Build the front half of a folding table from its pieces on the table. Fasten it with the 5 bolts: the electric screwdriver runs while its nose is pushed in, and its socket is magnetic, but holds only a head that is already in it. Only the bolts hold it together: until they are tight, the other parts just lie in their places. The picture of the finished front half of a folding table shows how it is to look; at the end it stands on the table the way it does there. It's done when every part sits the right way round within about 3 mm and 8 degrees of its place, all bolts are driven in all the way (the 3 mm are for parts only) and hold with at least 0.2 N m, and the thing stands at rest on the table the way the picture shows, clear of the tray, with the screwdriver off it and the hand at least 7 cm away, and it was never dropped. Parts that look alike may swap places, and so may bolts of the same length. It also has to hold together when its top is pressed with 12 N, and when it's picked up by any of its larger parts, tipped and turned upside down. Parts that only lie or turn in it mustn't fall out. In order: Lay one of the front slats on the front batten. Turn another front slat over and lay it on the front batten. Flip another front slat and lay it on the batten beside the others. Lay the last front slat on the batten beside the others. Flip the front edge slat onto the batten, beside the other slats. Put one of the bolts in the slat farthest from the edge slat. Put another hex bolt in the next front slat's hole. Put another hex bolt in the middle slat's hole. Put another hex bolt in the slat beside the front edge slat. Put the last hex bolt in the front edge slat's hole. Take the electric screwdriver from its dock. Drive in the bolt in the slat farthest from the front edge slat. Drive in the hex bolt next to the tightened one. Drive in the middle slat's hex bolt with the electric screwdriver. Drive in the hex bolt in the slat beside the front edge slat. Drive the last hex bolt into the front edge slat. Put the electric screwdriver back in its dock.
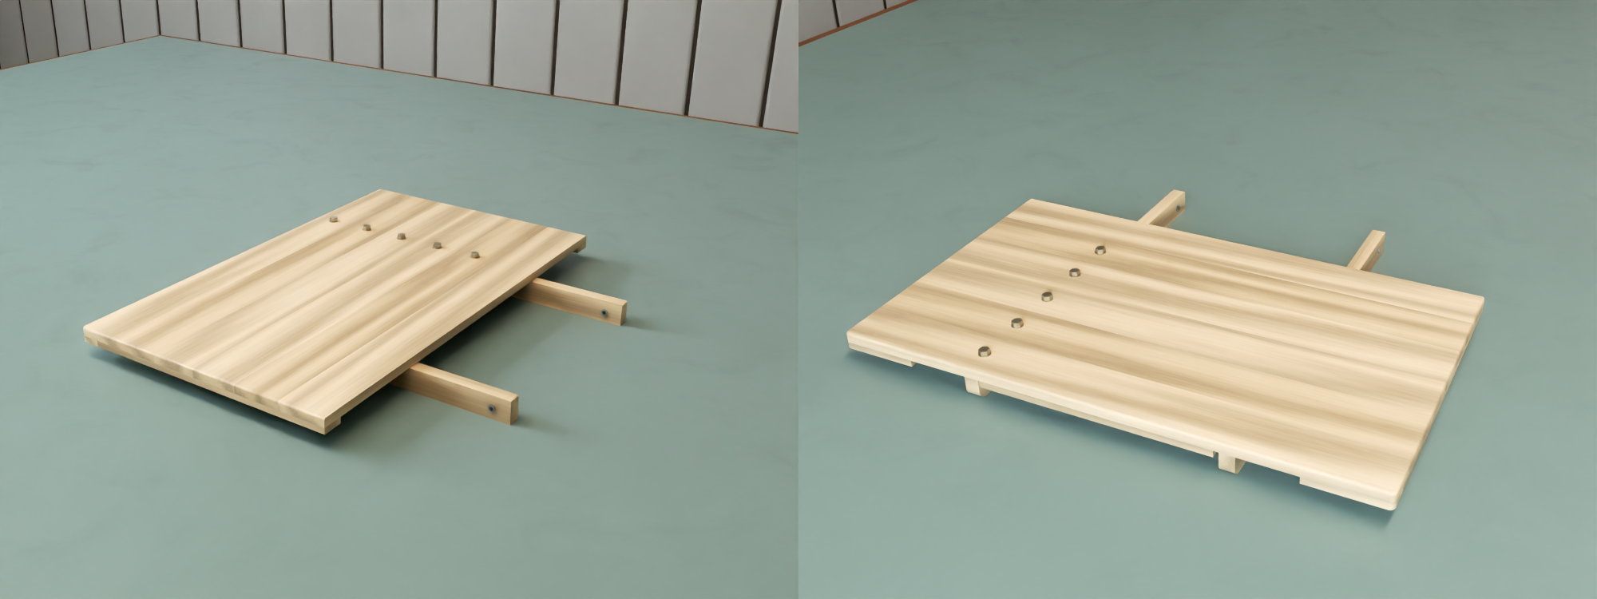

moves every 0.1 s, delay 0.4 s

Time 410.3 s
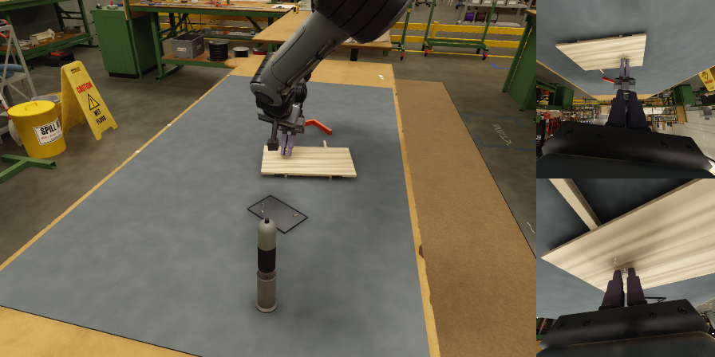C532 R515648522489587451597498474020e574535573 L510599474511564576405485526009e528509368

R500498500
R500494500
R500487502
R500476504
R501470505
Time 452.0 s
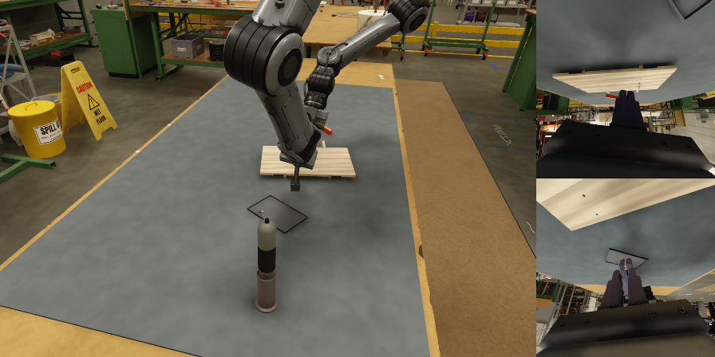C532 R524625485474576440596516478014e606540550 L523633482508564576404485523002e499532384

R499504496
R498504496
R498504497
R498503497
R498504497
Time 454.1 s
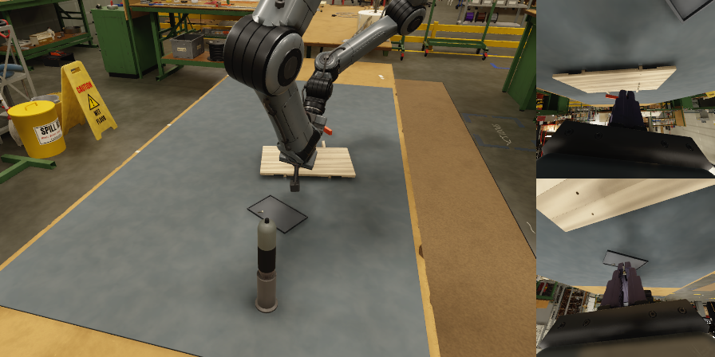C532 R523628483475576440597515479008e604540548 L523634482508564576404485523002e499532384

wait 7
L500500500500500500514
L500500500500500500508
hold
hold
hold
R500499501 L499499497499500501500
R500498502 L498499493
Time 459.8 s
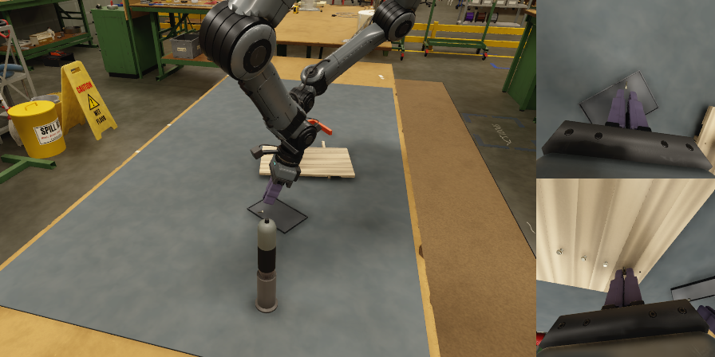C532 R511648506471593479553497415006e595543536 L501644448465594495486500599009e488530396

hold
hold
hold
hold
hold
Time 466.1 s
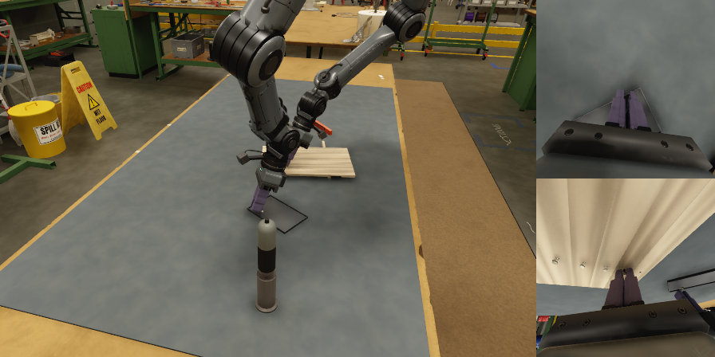C532 R512648506459587471553497415006e601544538 L492651448467593483483512598009e493534401

L501502500
hold
hold
hold
hold
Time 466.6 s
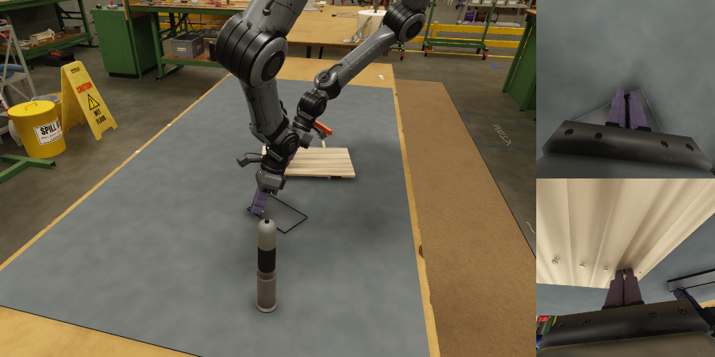C532 R512649506459587471553497415006e601544538 L492653448467593482483513598009e493535402

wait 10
L501501500
R501503500500500500514 L501501500500500500491
R501503500500500500508
hold
hold
hold
hold
R500502501 L501500500
R501498501 L501498500
R502490501 L501494500
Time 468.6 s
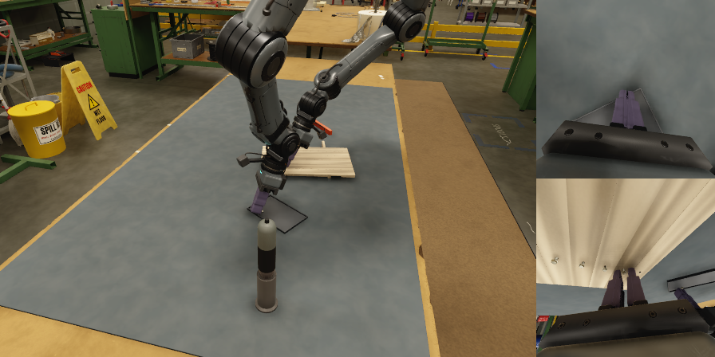C532 R512649506459586471553497415014e601544538 L492653448467593482482513598002e493535402

R503477501 L500487501
R503472502 L499485500
R502483501 L500491500
R501496500
hold
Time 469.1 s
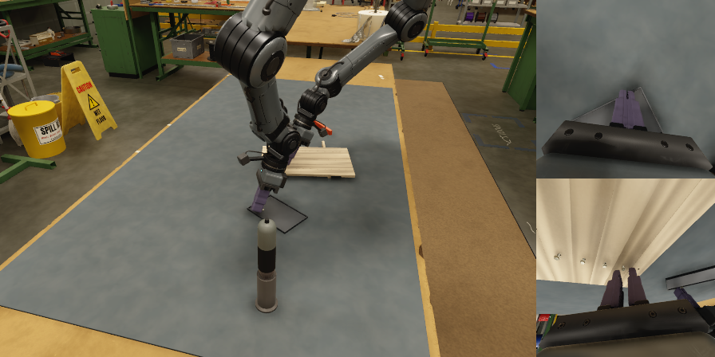C532 R513643506459587472553497415014e605543541 L493650448467593482483513598002e492534400

R500500500
hold
hold
hold
hold
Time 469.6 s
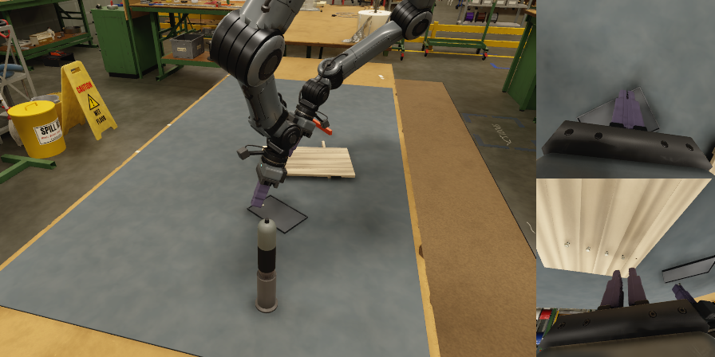C532 R514639507459587471553497415014e607543543 L493647448467593482482513598002e492533399

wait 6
R500499499500499500500 L500499501
R501496498500498501500 L502494504501500499500
R502491497500496503500e504497509 L504488509502499498500
R504485495500492505500 L506485515506497497500
R505480495500490506500 L508486522511494494500
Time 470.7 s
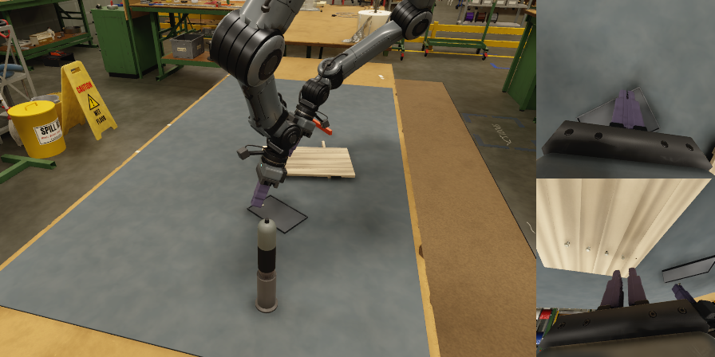C532 R514639507459587471553497415014e607543543 L493647448467593482483513598002e492533399

R505478493500489507500 L510490526515492489500
R505478492500489507500 L511494528518490486500
R505477492500489508500 L512495528519489485500
R505477492500489508500 L512495528519489484500
R503481492501491507500 L513495529519489483500
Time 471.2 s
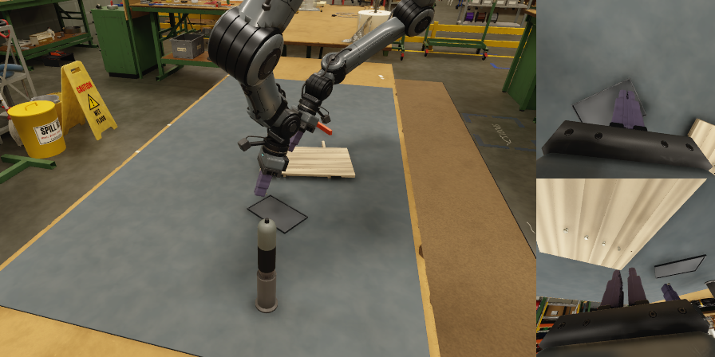C532 R515632505457584467562501422014e611541548 L495641455473596490478504598002e491532395

R500486493500493506500 L512494529518489482500
R498495493500495504500 L513494528517489481500
R495503494500497503500 L512494527517490480500
R493508493 L511494525516491479500
R493509493 L510493525515491479500
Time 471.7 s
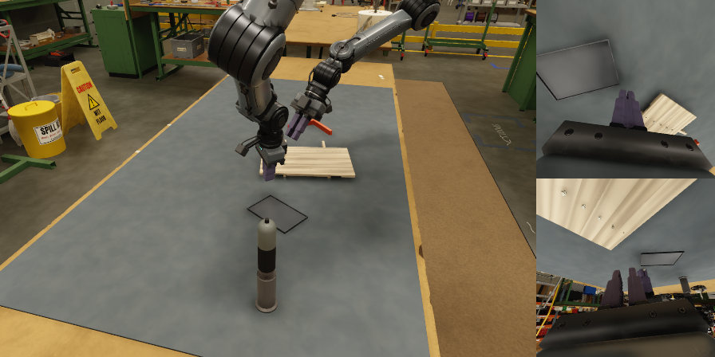C532 R518620500453578459576512436014e617538554 L502638470501598522456481588002e492530389

R493510495 L509493524514492480500
R494509495 L509493521512493481500
R496506496 L506495515508495486500
R498504497 L504497510505497492500
L502498504502499496500
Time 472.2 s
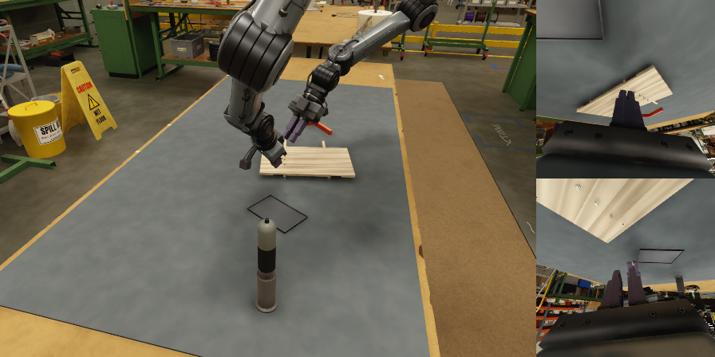C532 R515622496451575456578515440014e613539552 L508634486530577556430478568002e497534391

hold
R500500500
hold
hold
hold
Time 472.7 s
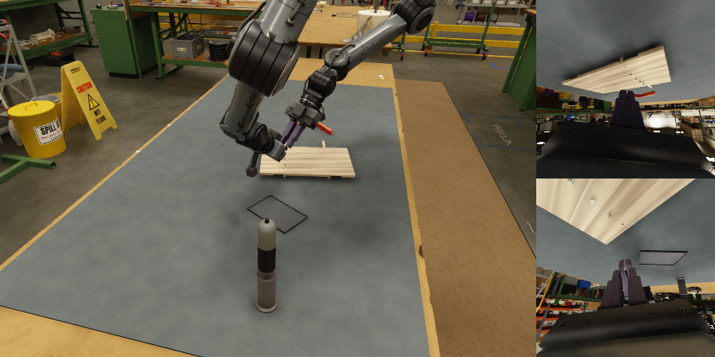C532 R513624495451575456578515440014e611540550 L510632492540564566422485561002e498536395

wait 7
R499502499
R498504498
R497505497
R497505497
R498504499
R498503500
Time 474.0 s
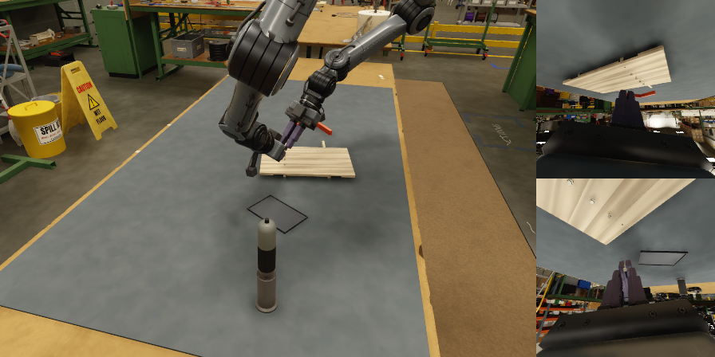C532 R513625494451575456578515440014e611540549 L510632492540564566423485561002e498536395

hold
hold
R500500499500500500486
hold
hold
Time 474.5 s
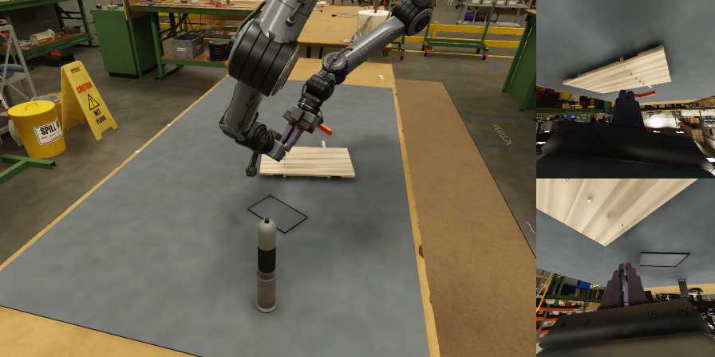C532 R512627493451575456578515440014e609541548 L510632492540564566423485561002e498536395

hold
hold
hold
hold
hold
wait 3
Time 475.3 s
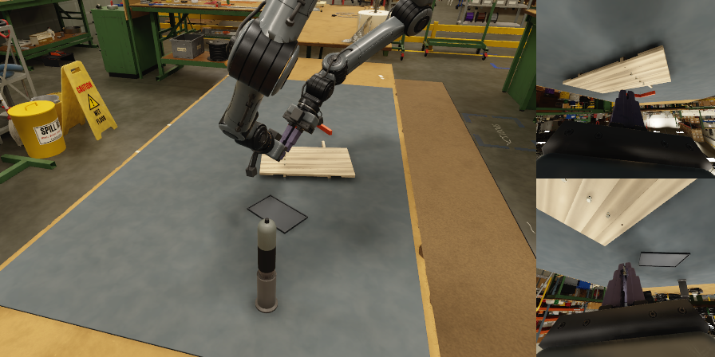C532 R512627493451575456578515440006e609541548 L510632492540564566423485561002e498536395

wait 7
L500500500500500500515
L500500500500500500508
hold
hold
hold
hold
hold
R501499501500500499500 L498500498
R502499502500502497500 L495498494
R501502503500507492500 L492492488
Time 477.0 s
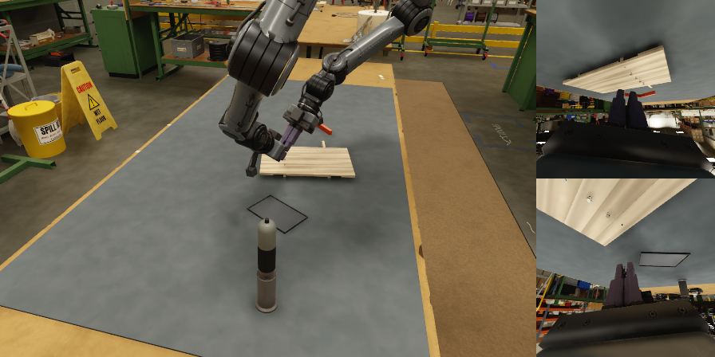C532 R512627493451575456578515440006e609541548 L510632492540564566423485561009e498536395

R501506503501513487500 L491485483
R499511504502519482500 L489479479
R498515506503523478500 L489474478
R497516507504526478500 L489470478e488477471
R497516506506527479500 L488468478
R497516506507527482500 L488468478
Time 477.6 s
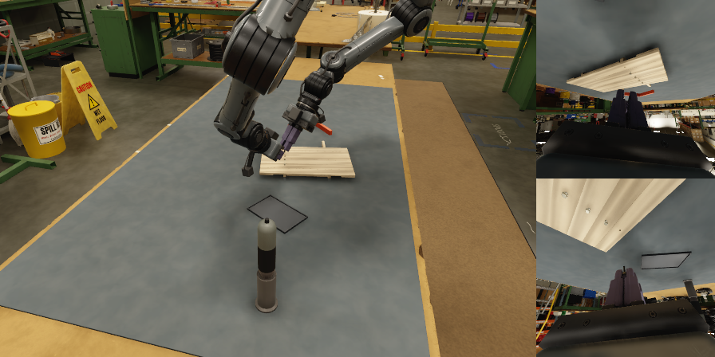C532 R512629495458583463570504429006e607542544 L507628486539564566423485561009e495531386

R498515505508524485500 L488469479
R499517504506518489500 L488470482
R499518503504511494500 L490473484
R500514503 L493480489
R501509502501501500500 L495487494
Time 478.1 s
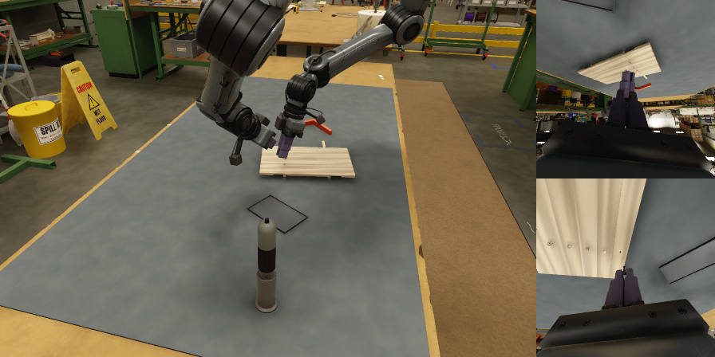C532 R510638498480597488526493404006e594545528 L500610473539564566423485561009e489517371

R500504501
R499501500 L500499499
hold
hold
hold
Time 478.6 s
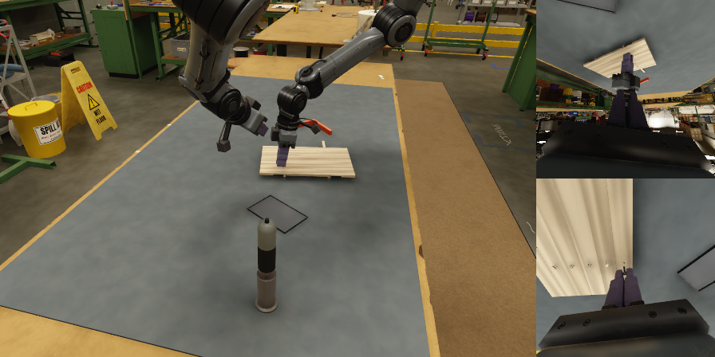C532 R510645499487599495511497401006e589544524 L496599467540564566423485561009e487509365

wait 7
R501502500
R502506499
R501508499
R500507499
R500504500
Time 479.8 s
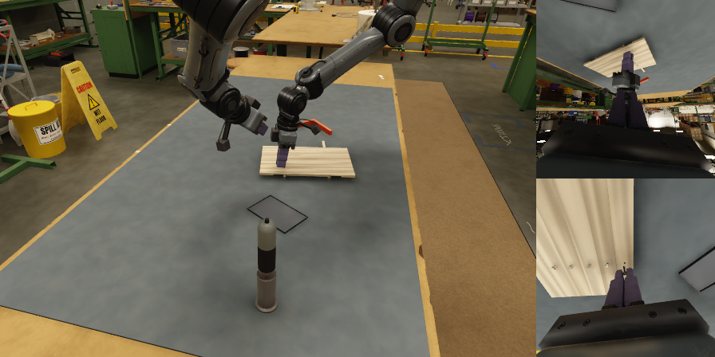C532 R510646499487599495511497401006e589544524 L496599467540564566423485561009e487509365

R499501500
R499501500500500503500
R499501500499500509500
R499500500498500515500
R501500500498500517500
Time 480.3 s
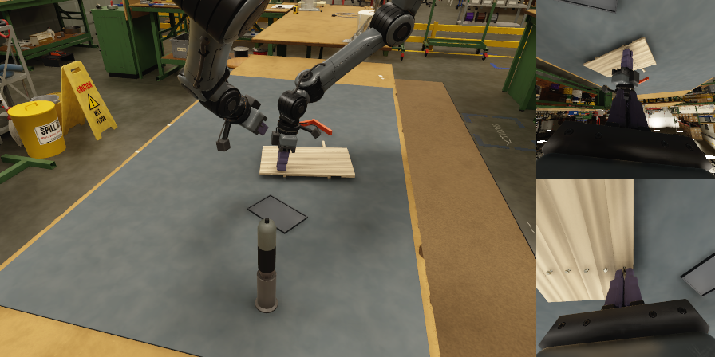C532 R510648499487599495511497401006e587544523 L496599467540564566423485561009e487509365

R502500500498500517500
R503500500498500517500e522501512
R503499500499500514500
hold
hold
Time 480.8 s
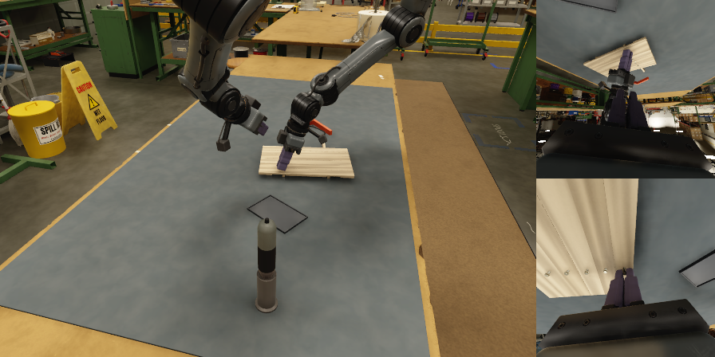C532 R511648499462592493512497401006e600546529 L496599467540564566423485561009e487509365

R500500500500500500500
hold
hold
hold
hold
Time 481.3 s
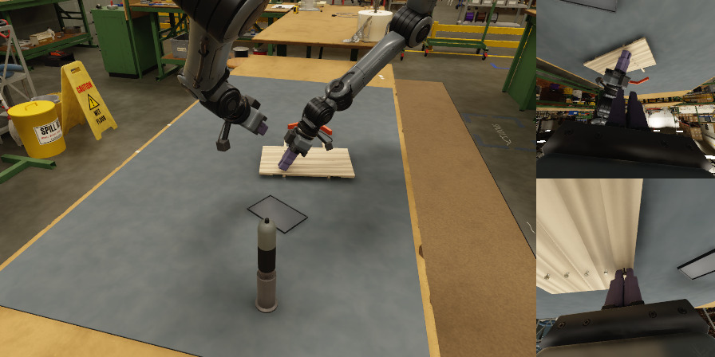C532 R512648499451587492513498401006e604546531 L496599467540564566423485561009e487509365

hold
hold
hold
hold
hold
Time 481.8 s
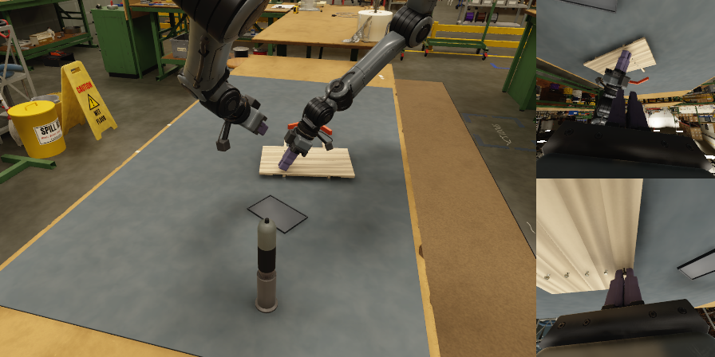C532 R512648499451587492513498401006e604546531 L496599467540564566423485561009e487509365

hold
hold
hold
hold
hold
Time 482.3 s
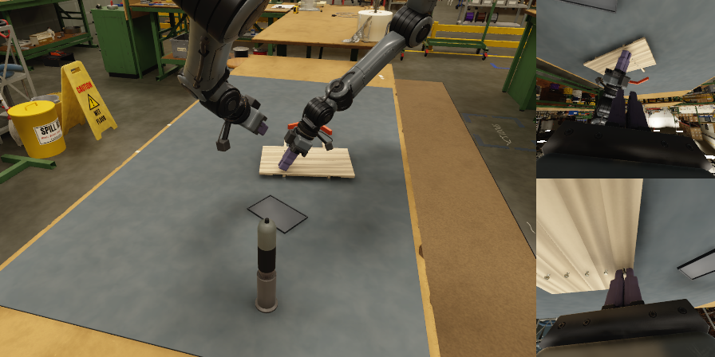C532 R512648499451587492513498401006e604546531 L496599467540564566423485561009e487509365

hold
hold
hold
hold
hold
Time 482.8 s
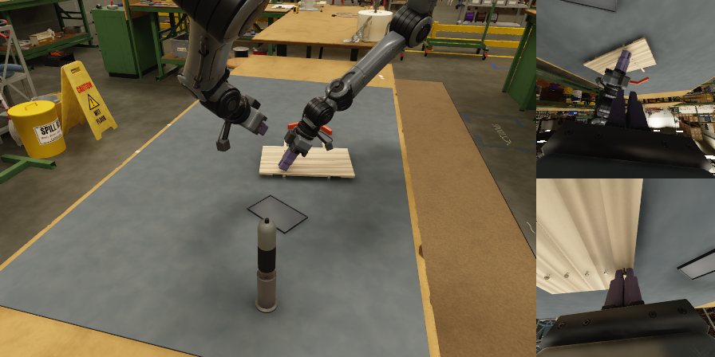C532 R512648499451587492513498401006e604546531 L496599467540564566423485561009e487509365

hold
hold
hold
hold
hold
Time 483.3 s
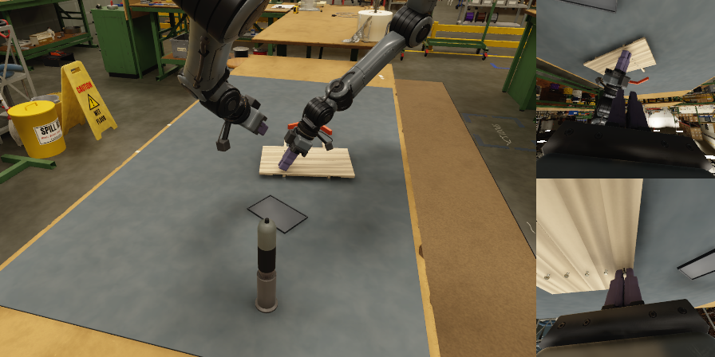C532 R512648499451587492513498401006e604546531 L496599467540564566423485561009e487509365

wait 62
R500501500
hold
R500502500
R500502500500500500515
R500501500500500500508
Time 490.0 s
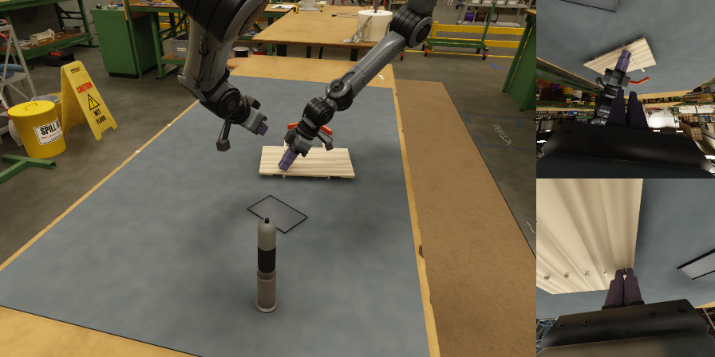C532 R512648499451587492513498401006e604546531 L496599467540564566423485561009e487509365

hold
hold
hold
R500501501
R500500500
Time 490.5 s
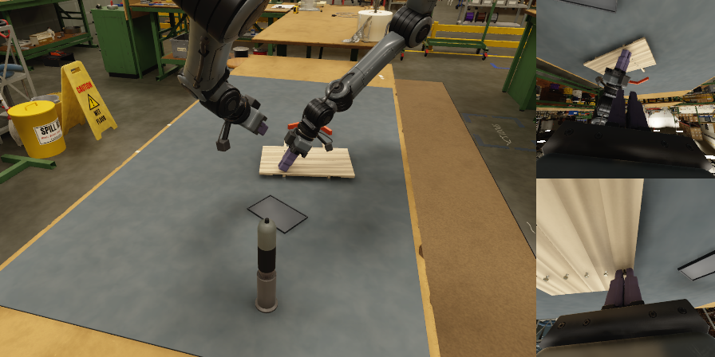C532 R512648499451587492513498401006e603546531 L496599467540564566423485561009e487509365

R500496500
R500490499
R503480500
R505471500
R505472501
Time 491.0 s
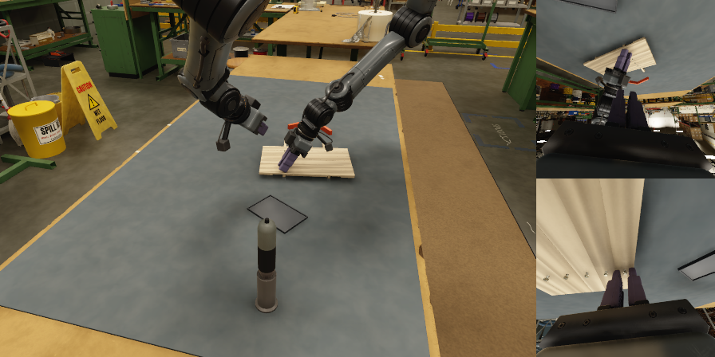C532 R512648499451587492513498401014e604546531 L496599467540564566423485561009e487509365

R502477499
R500487499
hold
hold
hold
